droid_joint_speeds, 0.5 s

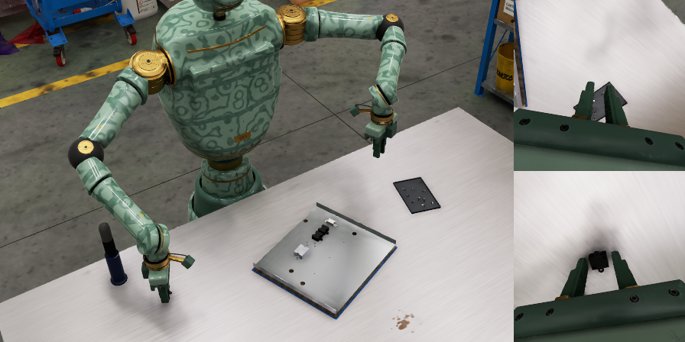R joints 71 61 -92 78 -119 73 -64, 473 -439 19, 0 1 -100, 90 -44 0, 38. L joints 86 65 -94 111 -128 94 40, 434 324 142, 0 0 -100, -35 94 0, 17. Torso joints 326. Base. Camera 1608 -733 1380, -68 36 -64, 51 86 -5

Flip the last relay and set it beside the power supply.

[-0.01, -0.01, 0.00, -0.02, 0.00, -0.01, 0.00, 0.70, 0.00, 0.00, 0.00, 0.00, 0.00, 0.00, 0.00, 0.84, 0.000, 0.000, 0.000, 0.000]
